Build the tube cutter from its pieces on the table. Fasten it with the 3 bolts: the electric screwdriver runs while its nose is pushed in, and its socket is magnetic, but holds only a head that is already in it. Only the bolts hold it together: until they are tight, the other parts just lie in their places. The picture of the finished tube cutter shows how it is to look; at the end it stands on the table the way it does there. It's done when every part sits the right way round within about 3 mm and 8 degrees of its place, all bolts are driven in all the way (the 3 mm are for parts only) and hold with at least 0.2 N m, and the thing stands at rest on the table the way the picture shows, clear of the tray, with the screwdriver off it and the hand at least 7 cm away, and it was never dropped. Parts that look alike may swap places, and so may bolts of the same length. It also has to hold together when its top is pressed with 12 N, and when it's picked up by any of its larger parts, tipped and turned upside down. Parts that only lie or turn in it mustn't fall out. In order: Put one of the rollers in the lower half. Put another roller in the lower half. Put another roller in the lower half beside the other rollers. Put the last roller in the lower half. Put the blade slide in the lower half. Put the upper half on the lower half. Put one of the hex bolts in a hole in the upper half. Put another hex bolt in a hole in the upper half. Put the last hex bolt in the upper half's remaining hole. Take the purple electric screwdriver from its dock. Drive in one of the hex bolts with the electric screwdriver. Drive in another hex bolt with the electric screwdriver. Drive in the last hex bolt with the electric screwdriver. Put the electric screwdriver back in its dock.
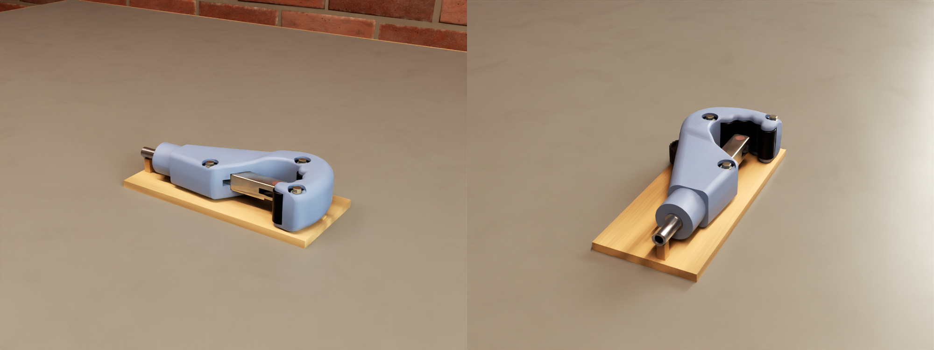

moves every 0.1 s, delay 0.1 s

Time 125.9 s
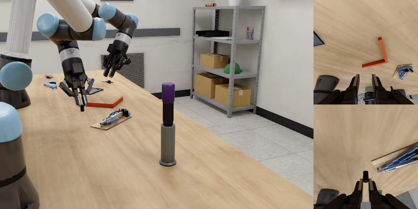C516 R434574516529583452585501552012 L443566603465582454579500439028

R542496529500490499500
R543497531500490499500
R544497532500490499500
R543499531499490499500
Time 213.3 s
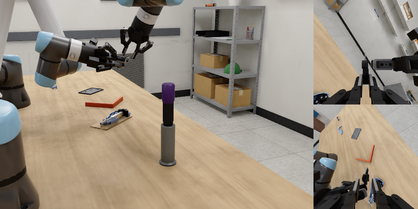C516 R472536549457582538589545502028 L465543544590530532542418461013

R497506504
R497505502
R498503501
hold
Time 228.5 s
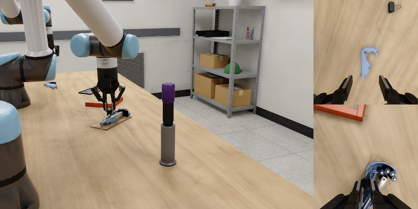C516 R453586535501600500600499500017 L348565676500600500571500571059

R500502500
R500502500
R500502500
R500502500
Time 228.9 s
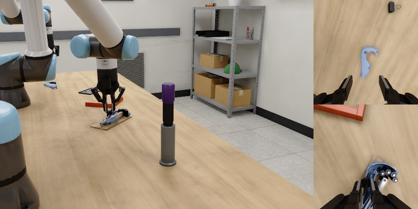C516 R453587535501600500600499500017 L348565676500600500571500571059

hold
R500501500
hold
R500501500
R500501500
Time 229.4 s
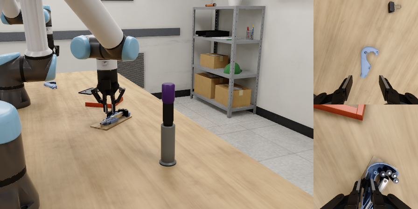C516 R453587535501600500600499500017 L348565676500600500571500571059

R501502500
hold
R501501499
hold
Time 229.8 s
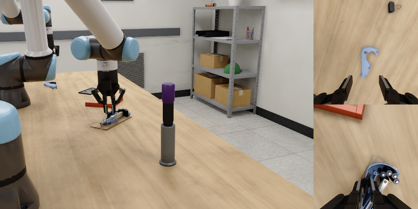C516 R453588535501600500600499500017 L348565676500600500571500571059

R501501500
hold
R501502500
hold
R500500500
R500501500
hold
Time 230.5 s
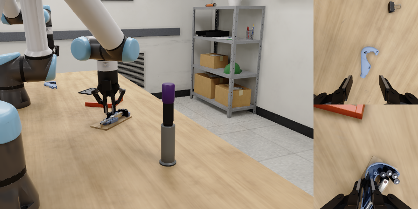C516 R453588534501600500600499500017 L348565676500600500571500571059

hold
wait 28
R500501500500500500514
hold
R500501500500500500492
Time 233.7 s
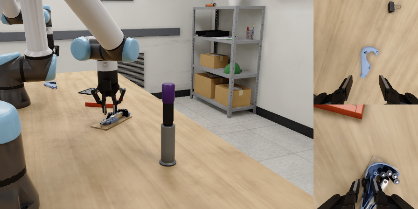C516 R453588534501600500600499500032 L348565676500600500571500571059

hold
hold
hold
hold
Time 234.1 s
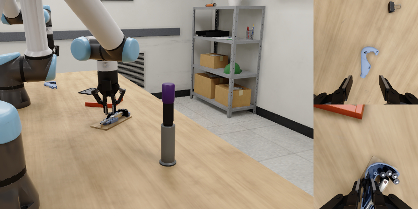C516 R453588534501600500600499500020 L348565676500600500571500571059

hold
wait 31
R500501500500500500504
hold
hold
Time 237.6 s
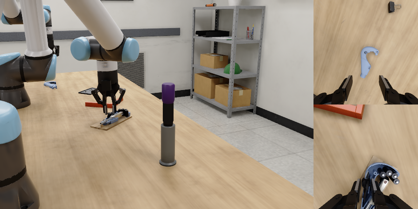C516 R453588534501600500600499500025 L348565676500600500571500571059

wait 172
R500501500
hold
hold
R500500500 L500499500
R499495500 L500494500
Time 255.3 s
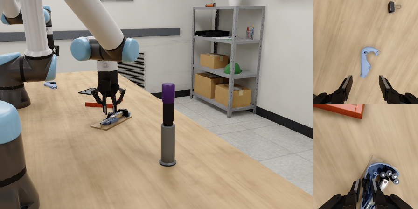C516 R453588534501600500600499500024 L348565676500600500571500571059

R500487500 L500493500
R503477497500501500500 L502502497
R506470490500503500500 L506517493
R512466480500506500500 L508534491
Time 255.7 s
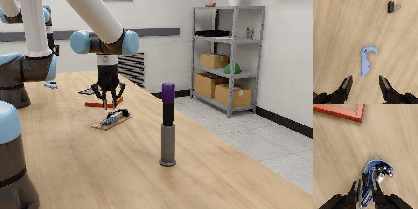C516 R454581533501600501600499499024 L349564675500600500571500571059

R518464471500509501504 L508545491
R521465466499511501500 L507543495
R522464464499511500500 L504535498
R522464462499511500500 L502524499
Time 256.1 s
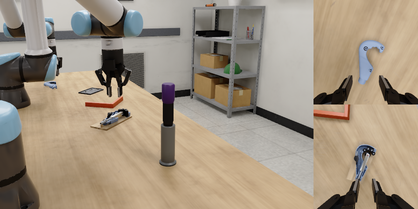C516 R462566520501600501599499485028 L352582672500600499571501571059

R522466462499512500500 L501514500
R523472463499512500500 L500506500
R525473462499512500500 L500502500
R525474461499511500500
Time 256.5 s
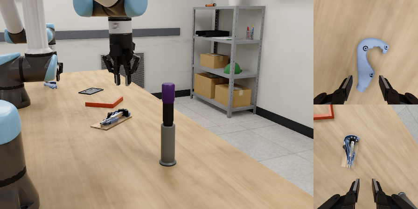C516 R471552504501600501595500468028 L352588672500600500571500571059

R526474460499511500500
R525476459499512501500
R525477458499512500500
R526477456499511500500
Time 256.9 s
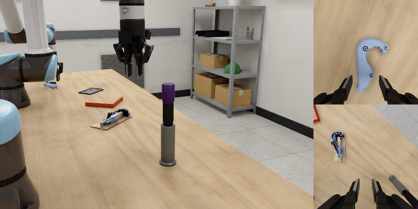C516 R482541486500600501588501452028 L352588672500600500571500571059

R527479454498511500500
R527482455498512500500
R527485455499512500500
R526488455499511500500
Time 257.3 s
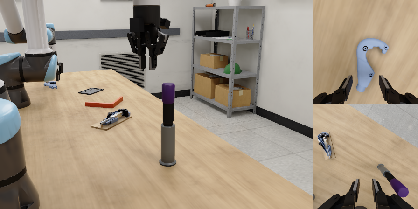C516 R494532466500600501578500438028 L352588672500600500571500571059

R525490457499511500500
R522491461499510500500
R518493467499508500500
R513495478499505500500
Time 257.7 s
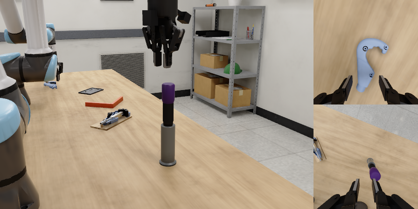C516 R504528449500600501568501426028 L352588672500600500571500571059

R509496487499503500500
R504498494
R501500498499501500500
hold
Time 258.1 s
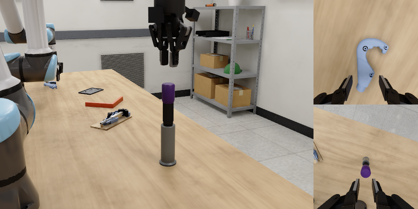C516 R507526444500600501565501424028 L352588672500600500571500571059

R500500500
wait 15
L500501500
L500503500
L500506500
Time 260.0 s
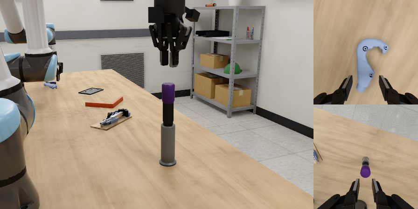C516 R507526444500600500564500423028 L352588672500600500571500571059

L500508500
L500509500
L500510499
L499508499
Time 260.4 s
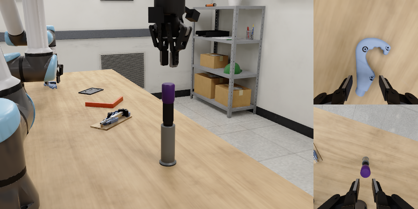C516 R507526444500600500564500423028 L352591672500600500571500571059

L498505500
L499503501
hold
hold
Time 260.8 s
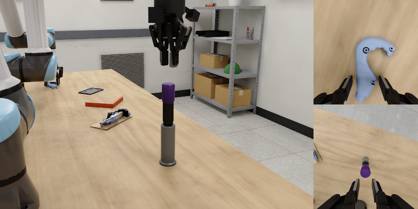C516 R507526444500600500564500423028 L352594672500600500571500571059

L500500500500500500460
L500500500500500500460
L500500500500500500460
L499500500500500500490
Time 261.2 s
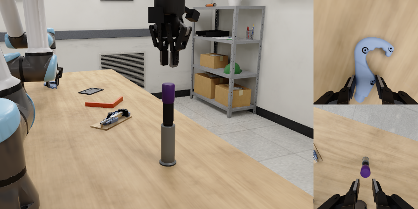C516 R507526444500600500564500423028 L352594672500600500571500571044

L499500500500500500490
L500500500500500500490
hold
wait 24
L500498500
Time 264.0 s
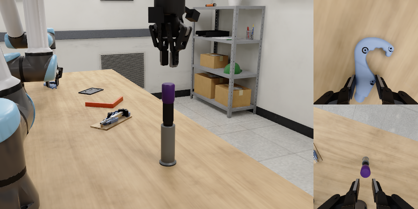C516 R507526444500600500564500423028 L352594672500600500571500571044

L500493501
L501485500
L503474497
L509469491500501500500
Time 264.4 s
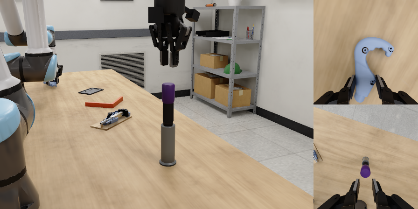C516 R507526444500600500564500423028 L352589672501600500571499571044

L521469481500504501500
L531476471500506501500
L535485464499507500500
L537491460499508499500
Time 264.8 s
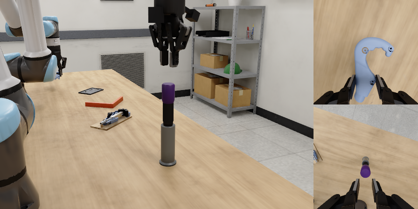C516 R507526444500600500564500423028 L363578662500600501575500566044

L536495461499508500500
R500500500 L536496462499508500500
L537498461499509499500
L538499460500509499500
